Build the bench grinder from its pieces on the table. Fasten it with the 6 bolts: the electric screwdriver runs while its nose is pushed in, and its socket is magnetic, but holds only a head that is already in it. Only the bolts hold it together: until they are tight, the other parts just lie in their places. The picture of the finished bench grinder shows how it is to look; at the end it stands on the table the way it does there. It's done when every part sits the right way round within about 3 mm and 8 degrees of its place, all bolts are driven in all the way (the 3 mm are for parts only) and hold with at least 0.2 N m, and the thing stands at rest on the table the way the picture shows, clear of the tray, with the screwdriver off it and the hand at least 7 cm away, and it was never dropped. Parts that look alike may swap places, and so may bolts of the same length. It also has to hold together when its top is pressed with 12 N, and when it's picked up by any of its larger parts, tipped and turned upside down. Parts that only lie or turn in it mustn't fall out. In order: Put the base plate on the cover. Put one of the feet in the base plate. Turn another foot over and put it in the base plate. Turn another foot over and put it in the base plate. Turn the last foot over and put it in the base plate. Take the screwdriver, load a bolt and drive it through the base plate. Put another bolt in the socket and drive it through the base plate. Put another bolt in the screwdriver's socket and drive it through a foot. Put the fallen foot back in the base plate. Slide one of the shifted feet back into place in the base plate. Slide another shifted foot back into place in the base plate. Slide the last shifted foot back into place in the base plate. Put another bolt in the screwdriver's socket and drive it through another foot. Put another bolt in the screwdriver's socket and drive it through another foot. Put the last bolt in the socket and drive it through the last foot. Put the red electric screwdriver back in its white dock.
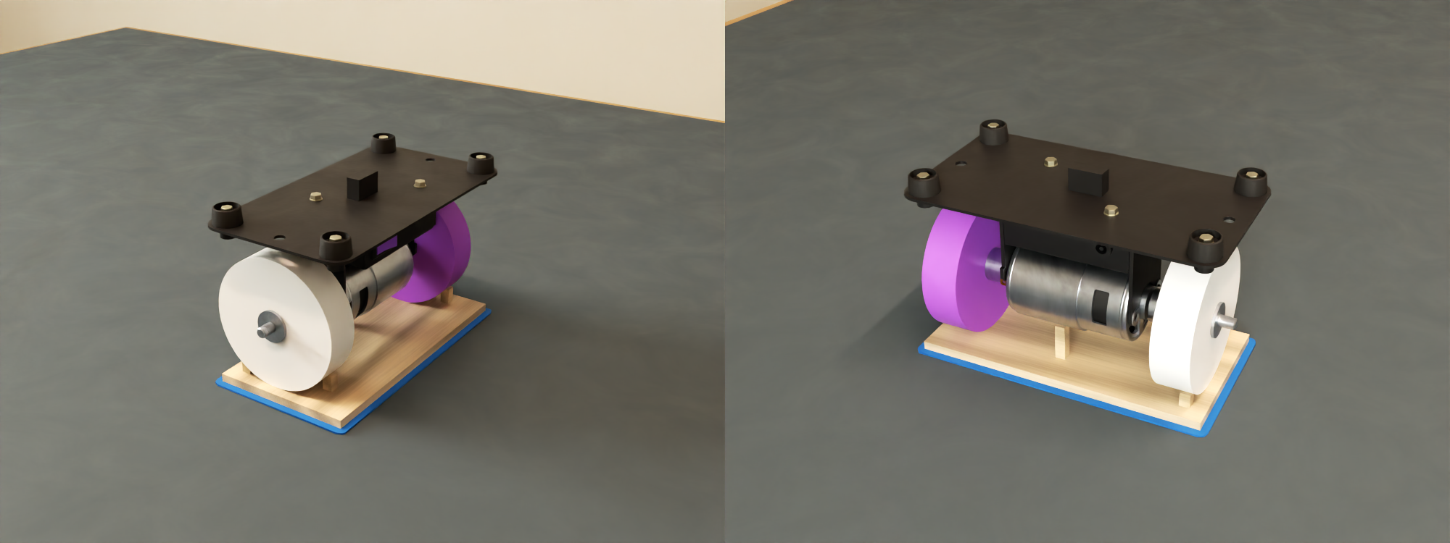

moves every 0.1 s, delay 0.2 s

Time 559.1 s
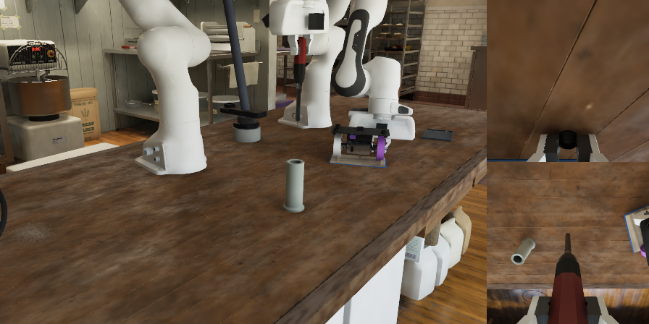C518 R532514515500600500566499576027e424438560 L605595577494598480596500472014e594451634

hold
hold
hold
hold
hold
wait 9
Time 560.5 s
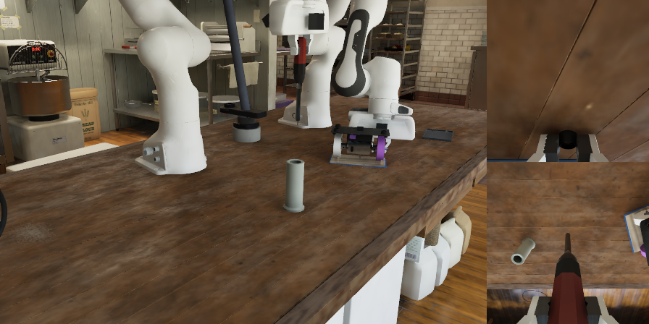C518 R532514515500600500566499576027e424438560 L605595577494598480596500472014e594451634

hold
hold
hold
hold
hold
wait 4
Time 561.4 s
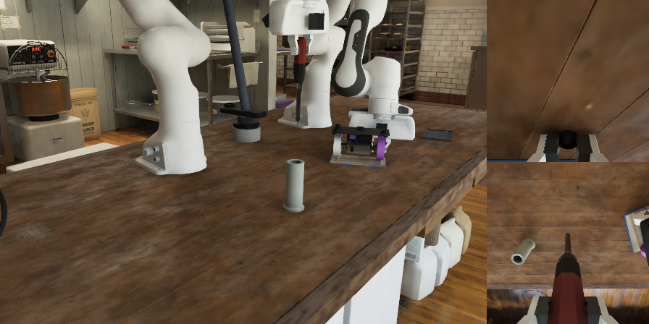C518 R532514515500600500566499576027e424438560 L605595577494598480596500472014e594451634

hold
hold
hold
hold
hold
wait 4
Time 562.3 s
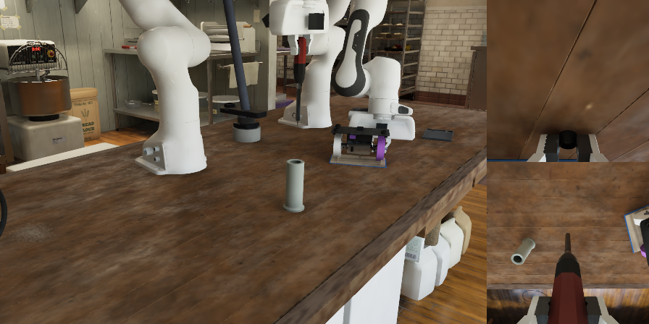C518 R532514515500600500566499576027e424438560 L605595577494598480596500472014e594451634

hold
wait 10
L500499500
L500495501
L501488502
L502479504
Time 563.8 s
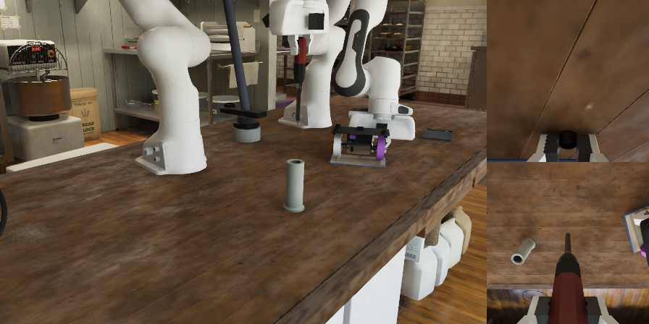C518 R532514515500600500566499576027e424438560 L605595577494598480596500472014e594450635

L502470505
L502460503
L502455498
L500456486
L497461474
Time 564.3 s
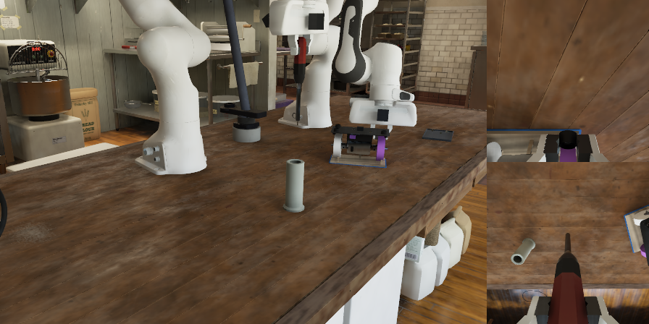C518 R532514514500600501566499576027e424438560 L605582579494598480596500472014e585441644

L496467466
L496476466
L496494473
L497510482
L498516492
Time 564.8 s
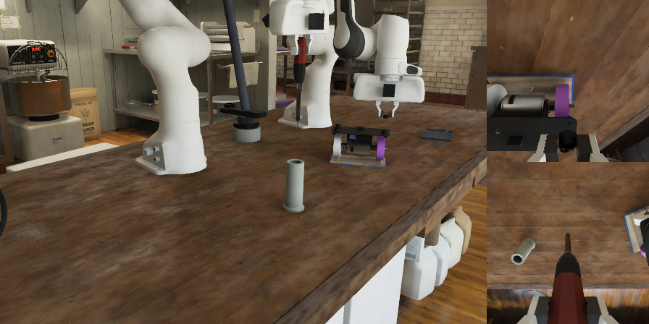C518 R532514515500600500565499576027e424438560 L604563566494598481596500472014e579436654

L499512498
L500506500
hold
hold
hold
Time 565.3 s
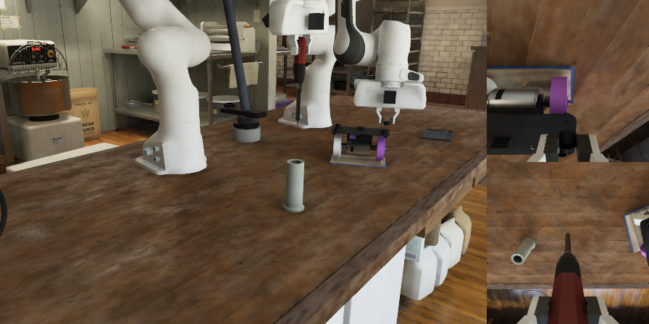C518 R532514514500600500566499576027e424438560 L603568561494598480596500472014e581439648

hold
hold
hold
hold
hold
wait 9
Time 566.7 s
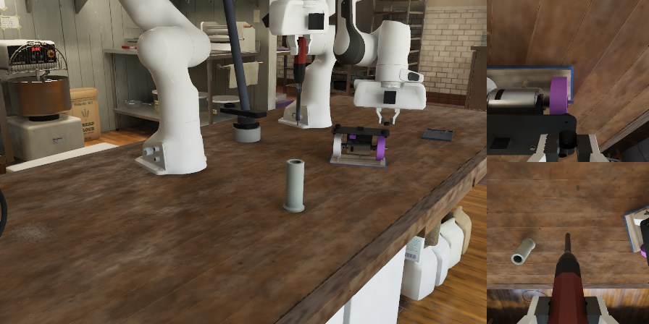C518 R532514514500600500566499576027e424438560 L603568561494598480596500472014e581439648

hold
hold
hold
hold
hold
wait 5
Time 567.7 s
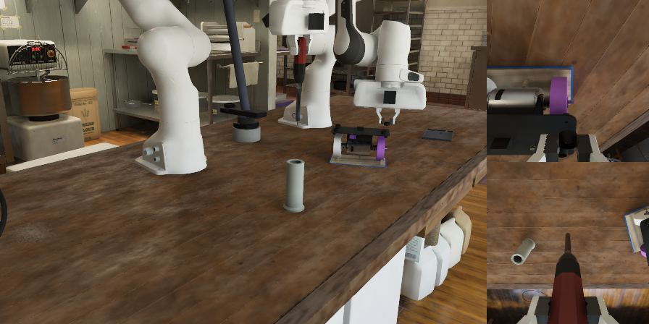C518 R532514514500600500566499576027e424438560 L603568561494598480596500472014e581439648

hold
hold
hold
hold
hold
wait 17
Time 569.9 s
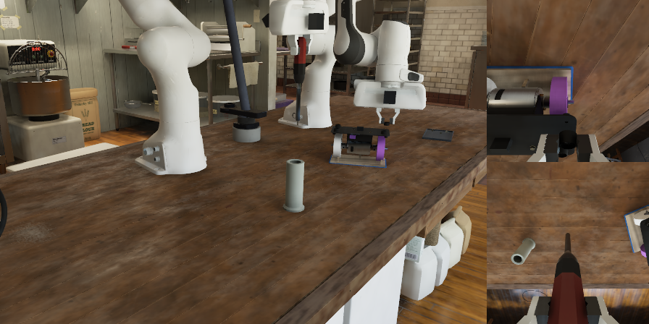C518 R532514514500600500566499576027e424438560 L603568561494598480596500472014e581439648

hold
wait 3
L500502500
L500505500
L500507500
L499506499
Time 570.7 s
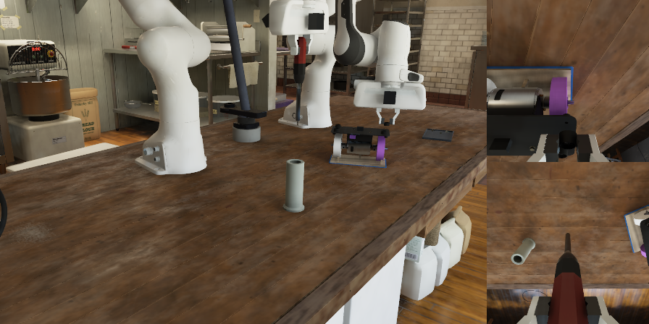C518 R532514515500600500566499576027e424438560 L603569561494598480596500472014e581439647

L499504500
L500503500
L500502501
L500501500500500500512
hold
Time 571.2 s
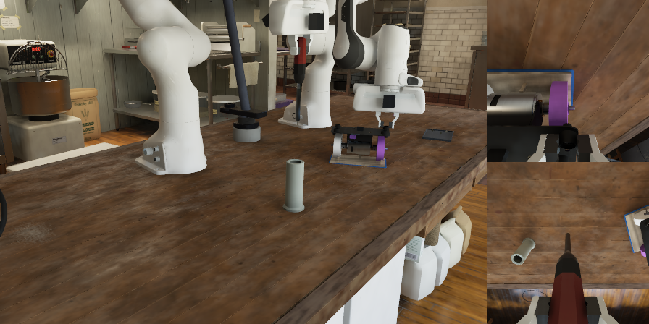C518 R532514515500600500566499576027e424438560 L603571561494598480596500472014e581440645

hold
hold
hold
hold
hold
hold
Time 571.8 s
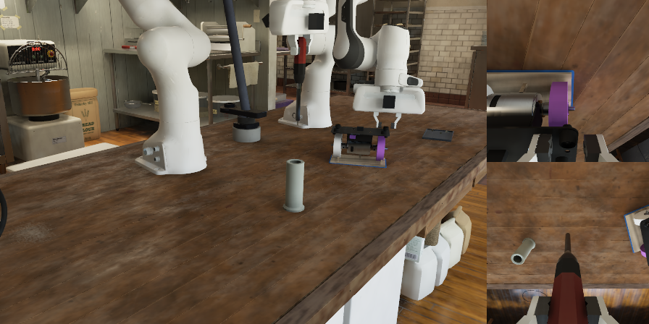C518 R532514515500600500566499576027e424438560 L603571561494598480596500472026e582440645

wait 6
L500497500
L500492500500500500505
L498483497502500500500
L496477493504500499500
L493478483507500498500
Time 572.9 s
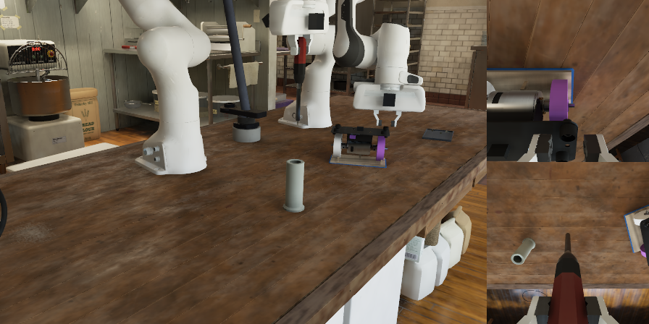C518 R532514515500600500566499576027e424438560 L603569561494598481596500472026e581440646

L490486473512500497497
L489497472513500496500
L492506478510500497500
L496512488505500498500
L498512495
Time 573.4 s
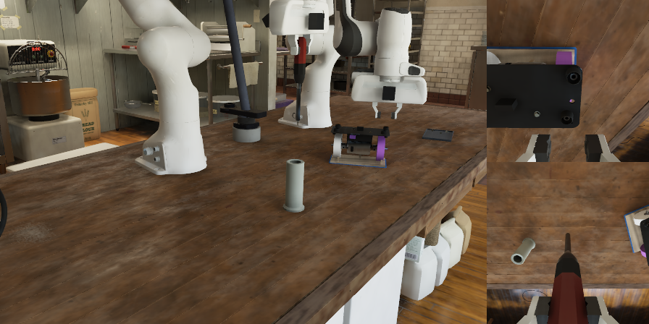C518 R532514515500600500565499576027e424438560 L598562550499600498596500472028e579440644

L499508499
L500503500
hold
hold
hold
hold
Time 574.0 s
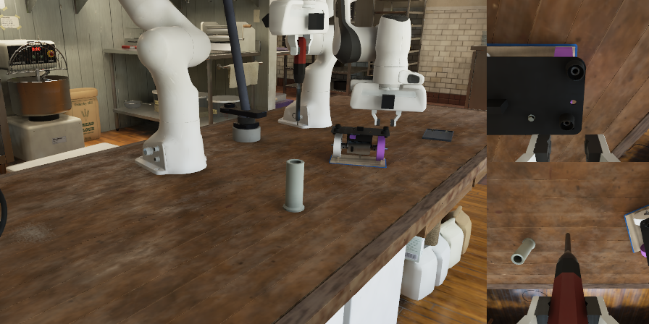C518 R532514514501600500566499576027e424438560 L598566548500600500596500472028e579444639

hold
hold
hold
hold
hold
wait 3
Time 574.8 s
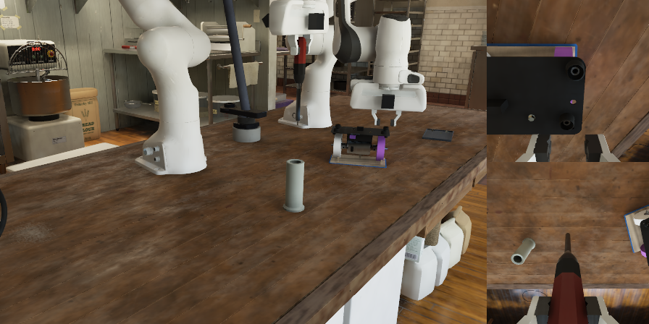C518 R532514514500600500566499576027e424438560 L598566548500600500596500472028e579444639

hold
hold
hold
hold
hold
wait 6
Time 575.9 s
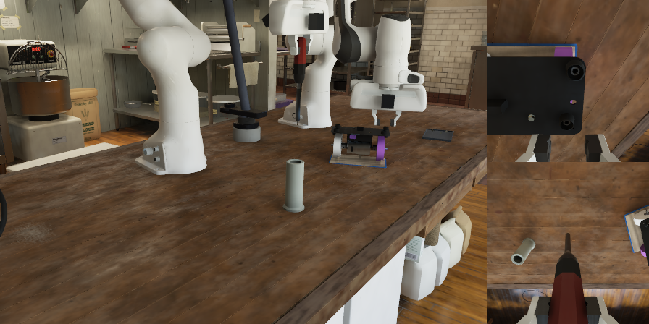C518 R532514514500600500566499576027e424438560 L598566548500600500596500472028e579444639

hold
hold
hold
hold
hold
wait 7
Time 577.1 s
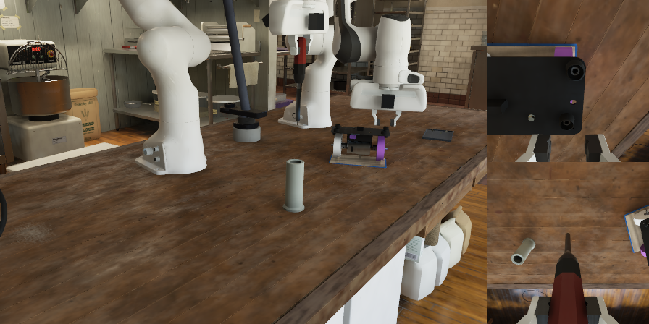C518 R532514514500600500566499576027e424438560 L598566548500600500596500472028e579444639

hold
hold
hold
hold
hold
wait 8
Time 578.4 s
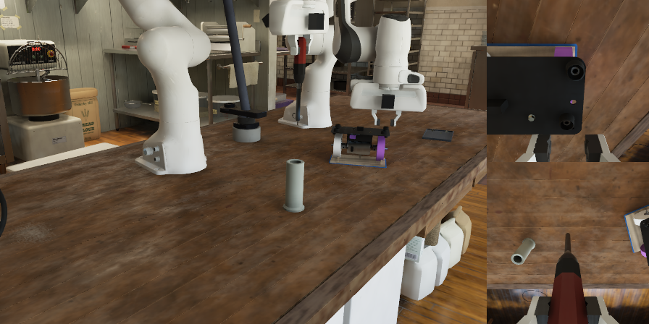C518 R532514514500600500566499576027e424438560 L598566548500600500596500472028e579444639

hold
hold
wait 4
L500501500
L500504500
L499507500
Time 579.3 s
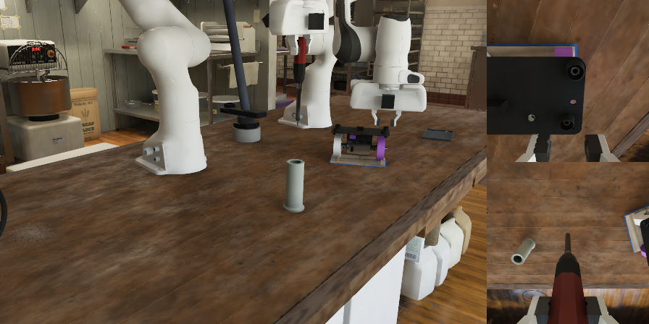C518 R532514514500600500566499576027e424438560 L598566548500600500596500472028e579444639

L499509500
L500509500
L500508500
L500506500
hold
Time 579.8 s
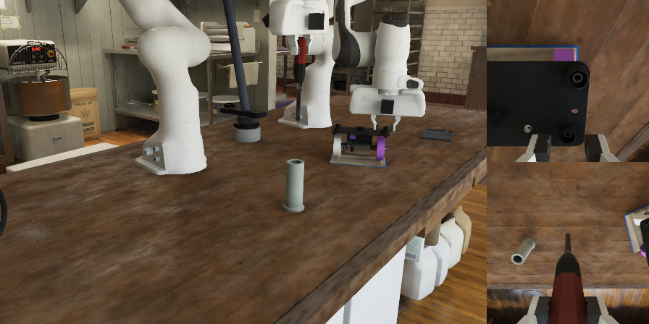C518 R532514515500600500566499576027e424438560 L598571548500600500596500472028e579445636

hold
L500500500500500500497
hold
hold
L500500500500500500497
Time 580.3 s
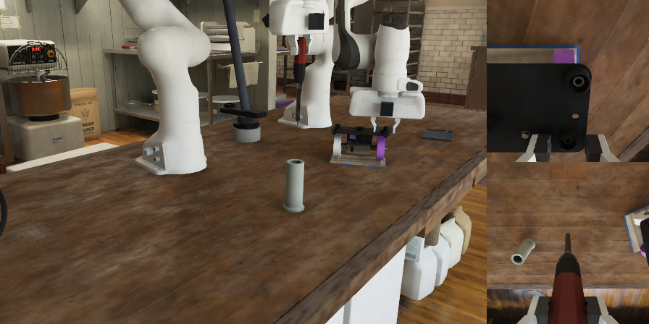C518 R532514515500600500566499576027e424438560 L597571548500600500596500472025e579446636

hold
L500500500500500500497
hold
L500500500500500500497
hold
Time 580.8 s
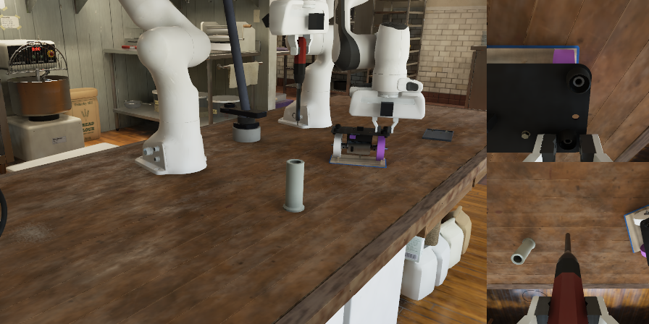C518 R532514515500600500566499576027e424438560 L597571548500600500596500472019e579446636

L500500500500500500497
hold
L500500500500500500497
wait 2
L500500500500500500497
hold
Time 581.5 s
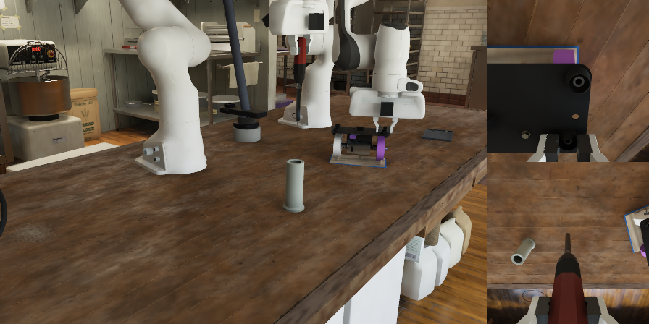C518 R532514515500600500566499576027e424438560 L597571548500600500596500472014e579446636

hold
hold
hold
hold
hold
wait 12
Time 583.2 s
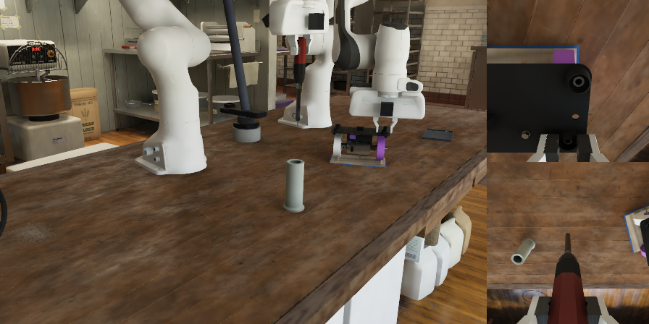C518 R532514515500600500566499576027e424438560 L597571548500600500596500472014e579446636

hold
L501499499
L501498498
L501498497
L501499496
L501500495
L501500494
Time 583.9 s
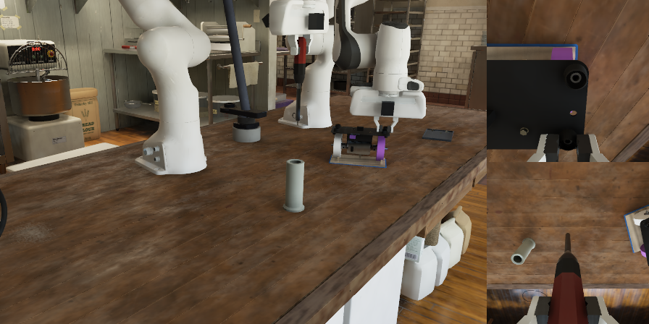C518 R532514515500600500566499576027e424438560 L598571547500600500596500472014e579446636

L500500495
L500500496
L500501498
L501502499
hold
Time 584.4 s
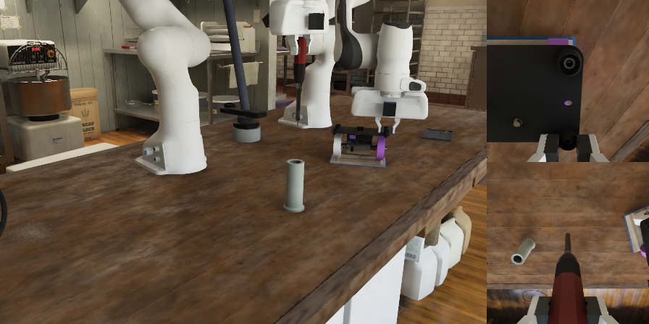C518 R532514515500600500566499576027e424438560 L598571545500600500596500472014e580447634

hold
L500500500500500500514
hold
hold
hold
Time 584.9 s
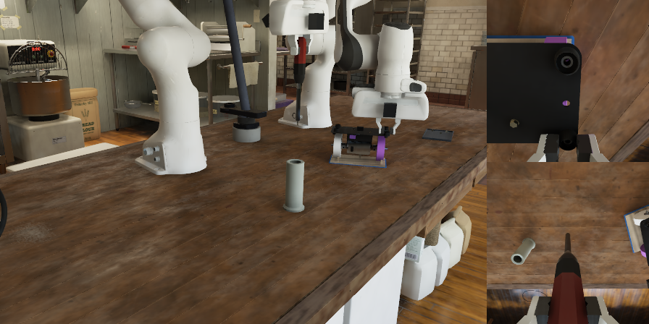C518 R532514515500600500566499576027e424438560 L598571544500600500596500472020e580447634

hold
hold
hold
hold
hold
hold
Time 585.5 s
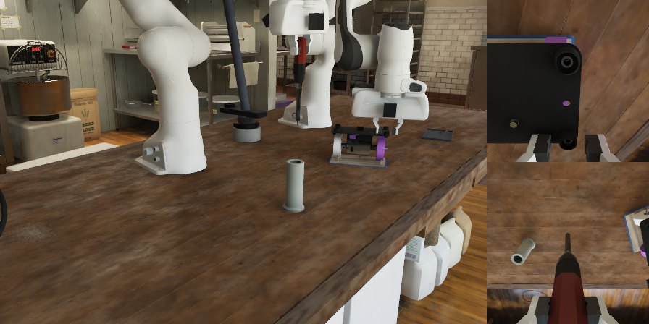C518 R532514515500600500566499576027e424438560 L598571544500600500596500472028e580447634

hold
hold
hold
hold
hold
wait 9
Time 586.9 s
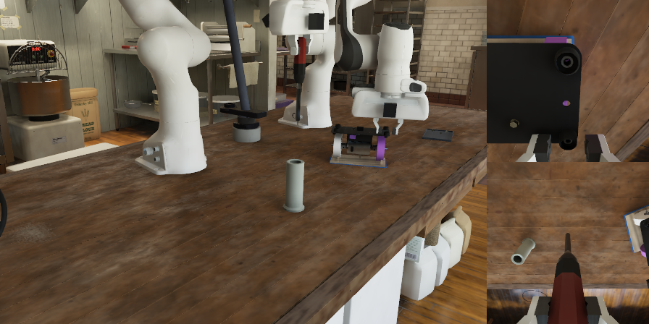C518 R532514515500600500566499576027e424438560 L598571544500600500596500472028e580447634

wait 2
L500499500
L500495500
L499489501
L497479501
L493471503
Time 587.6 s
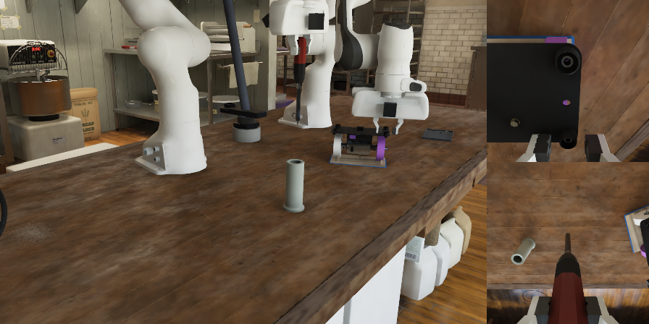C518 R532514515500600500566499576027e424438560 L598571545500600500596500472028e580447634

L480469507
L466473512
L456482514
L454492515
L453502516
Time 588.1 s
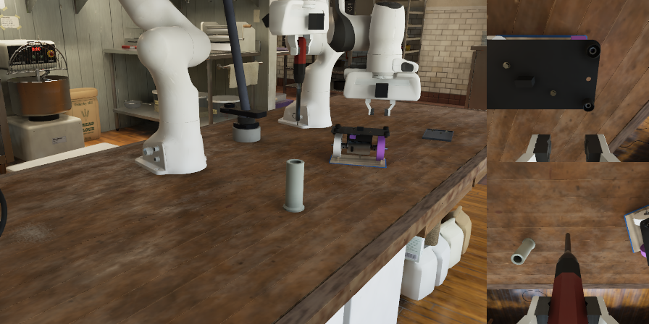C518 R532514514500600501566499576027e424438560 L590557548500600500596500472028e576440644

L457509515
L467519512
L479526508
L490523504
L496515501
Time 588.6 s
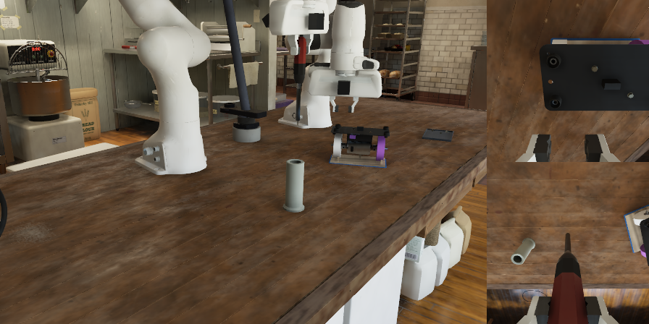C518 R532514515500600500566499576027e424438560 L568559555501600500596499472028e571438649

L500506499
L500503500
hold
hold
hold
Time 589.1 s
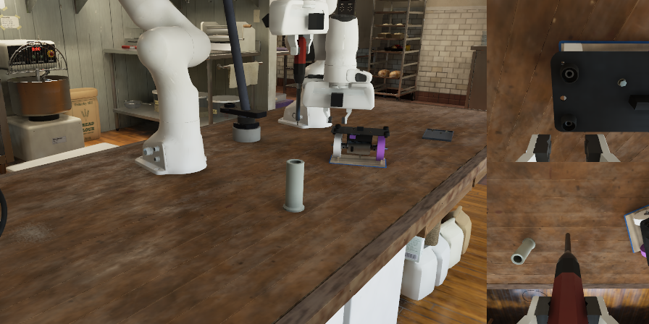C518 R532514515500600500566499576027e424438560 L565566556500600500596500472028e570440645

hold
hold
hold
hold
hold
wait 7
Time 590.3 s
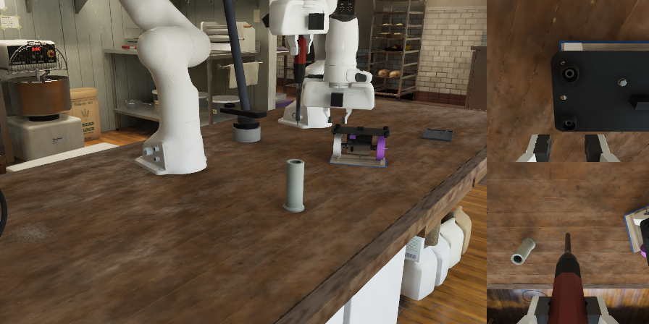C518 R532514514500600500566499576027e424438560 L565566556500600500596500472028e570440645

hold
hold
hold
hold
hold
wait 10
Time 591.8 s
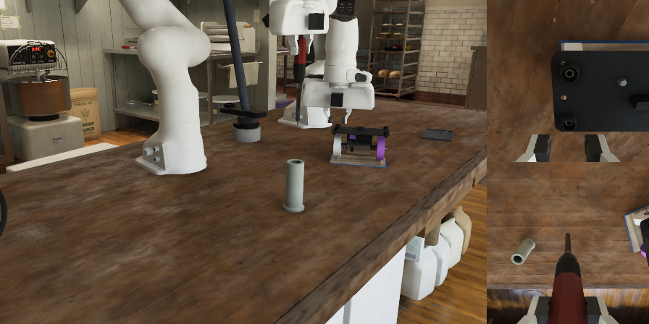C518 R532514514500600500566499576027e424438560 L565566556500600500596500472028e570440645

hold
hold
hold
hold
hold
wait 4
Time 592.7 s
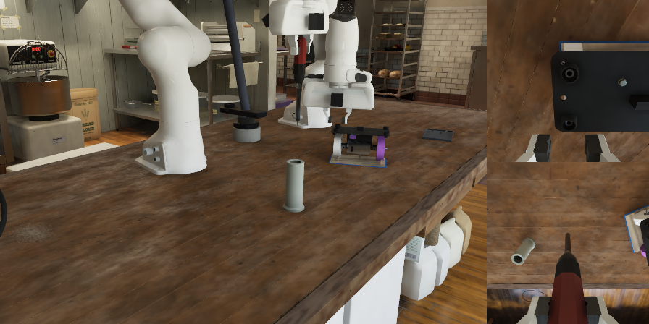C518 R532514514500600500566499576027e424438560 L565566556500600500596500472028e570440645

hold
hold
hold
hold
hold
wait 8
